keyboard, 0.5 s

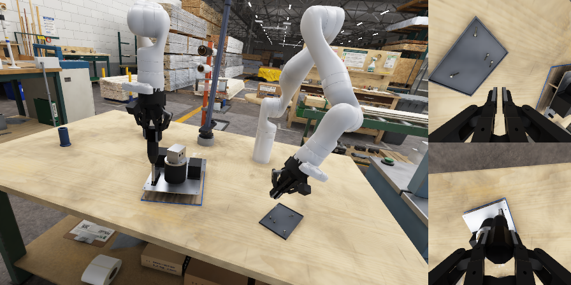R -170 255 630, 1 100 1, -94 1 35, 34. L 257 410 593, -38 92 11, -93 -37 -4, 8. Camera 501, 4 39 92, 99 -10 0

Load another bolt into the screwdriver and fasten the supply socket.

R> x10 L> d11 f4 s3 i5 q18 l6
